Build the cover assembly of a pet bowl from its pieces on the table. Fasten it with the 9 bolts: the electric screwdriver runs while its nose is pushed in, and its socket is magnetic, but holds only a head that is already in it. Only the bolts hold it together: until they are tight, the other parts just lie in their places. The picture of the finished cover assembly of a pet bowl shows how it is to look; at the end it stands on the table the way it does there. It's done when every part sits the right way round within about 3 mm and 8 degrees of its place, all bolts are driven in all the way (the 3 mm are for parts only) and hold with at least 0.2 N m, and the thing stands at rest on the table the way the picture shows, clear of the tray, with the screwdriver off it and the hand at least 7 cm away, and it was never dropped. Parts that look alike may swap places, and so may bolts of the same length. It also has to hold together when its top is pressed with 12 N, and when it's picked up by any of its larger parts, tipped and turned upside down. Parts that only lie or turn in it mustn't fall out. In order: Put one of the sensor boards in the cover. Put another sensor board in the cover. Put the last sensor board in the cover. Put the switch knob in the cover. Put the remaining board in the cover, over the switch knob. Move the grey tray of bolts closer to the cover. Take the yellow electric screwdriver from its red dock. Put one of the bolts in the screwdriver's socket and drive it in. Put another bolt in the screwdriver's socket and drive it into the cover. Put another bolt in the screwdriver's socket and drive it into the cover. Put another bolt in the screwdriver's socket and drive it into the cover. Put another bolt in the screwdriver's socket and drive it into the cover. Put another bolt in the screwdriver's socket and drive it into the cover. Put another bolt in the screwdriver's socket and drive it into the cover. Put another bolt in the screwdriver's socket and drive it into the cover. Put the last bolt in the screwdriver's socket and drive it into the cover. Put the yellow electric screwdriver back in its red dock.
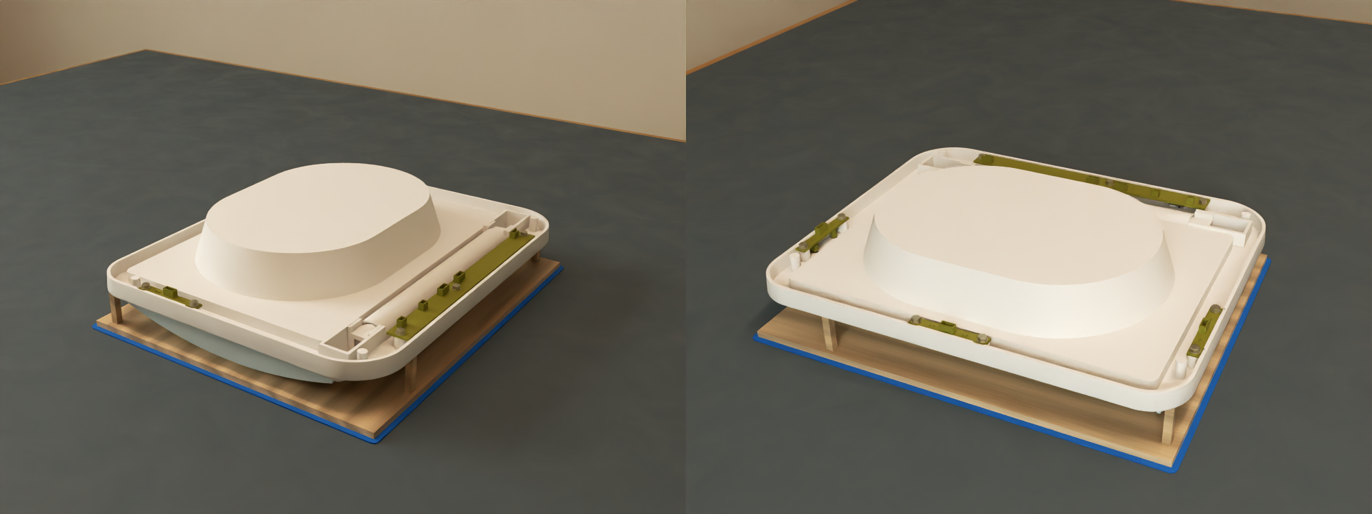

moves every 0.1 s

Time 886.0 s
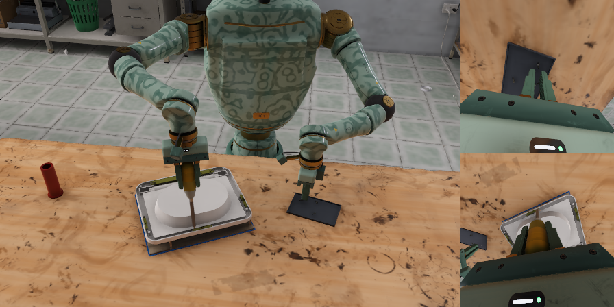C537 R477684462506599485401503486033e429628528 L561726498500600500530500595011e619672541

hold
hold
hold
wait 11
R499499501
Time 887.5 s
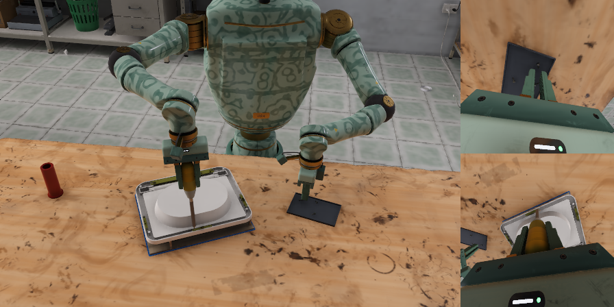C537 R477684462506599485401503486033e429628528 L561726498500600500530500595011e619672541

R499500501
R500501501
R501501501
R501501500
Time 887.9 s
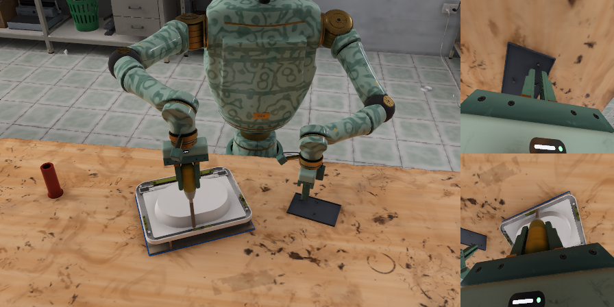C537 R477685462506599485401503486033e429629528 L561726498500600500530500595011e619672541

R500501500
R500500501
R500499501
R500499501
R500500501
R500500501
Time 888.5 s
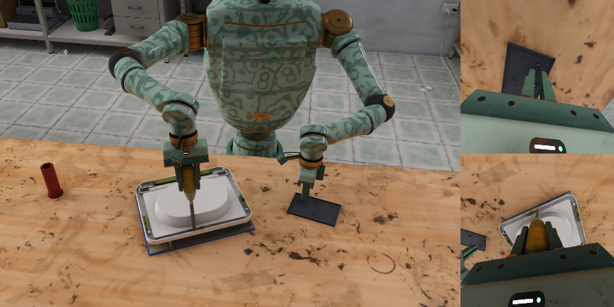C537 R477686462506599485401503486033e429629528 L561726498500600500530500595011e619672541

R500501501
hold
R500499501
hold
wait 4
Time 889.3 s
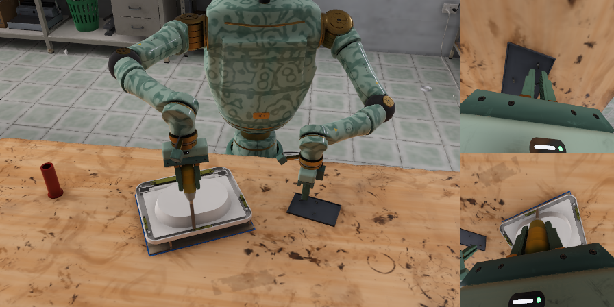C537 R477686462506599485401503486033e429629528 L561726498500600500530500595011e619672541

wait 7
R500499502
R499499502
R499498502
hold
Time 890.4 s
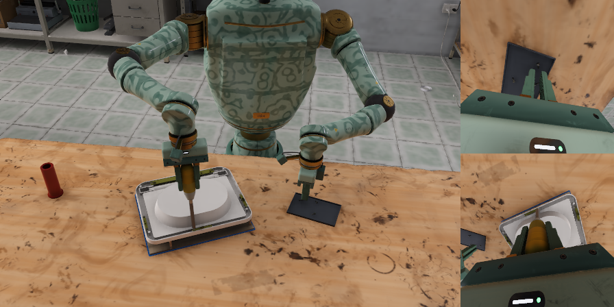C537 R476686463506599485401503486033e429629528 L561726498500600500530500595011e619672541

R500498501
hold
R499498502
hold
R500499500500500501500
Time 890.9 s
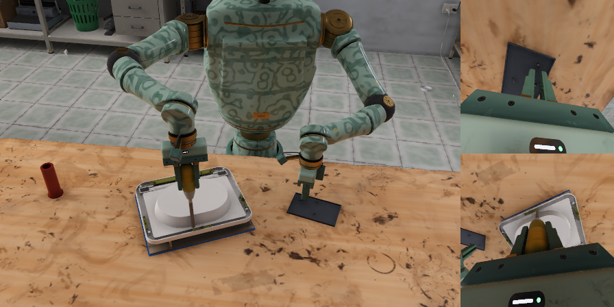C537 R476686463505599485401503486033e428629528 L561726498500600500530500595011e619672541

R502499499501500501500
R502498497502500501500
R501498496503500501500
R502499496503500501500
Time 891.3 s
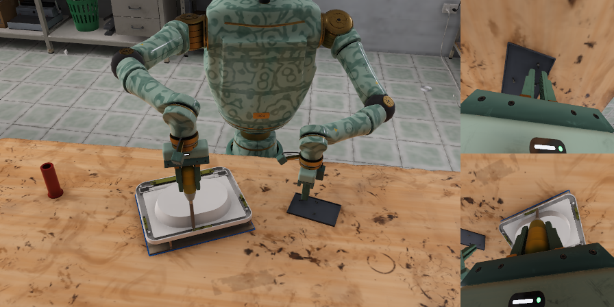C537 R477686461504599489401502486033e432629526 L561726498500600500530500595011e619672541

R502499497503500501500
R502498496503500501500
R501498495503500502500
R502499496504500502500
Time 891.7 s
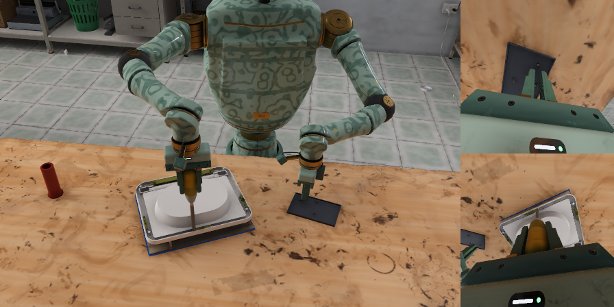C537 R477686460502600494401501486033e437629524 L561726498500600500530500595011e619672541

R502499496504500501500
R502499496503500501500
R501498497502500501500
R501498499502500501500
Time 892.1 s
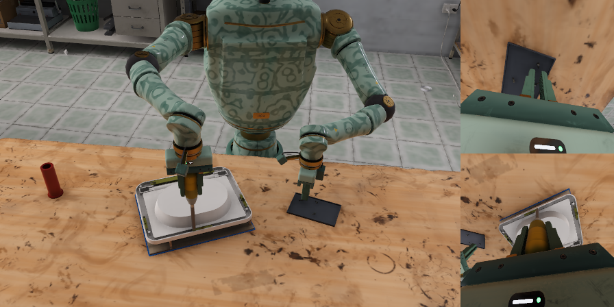C537 R478686458500600499401500486033e443629521 L561726498500600500530500595011e619672541

R501498499
R500499500
hold
hold
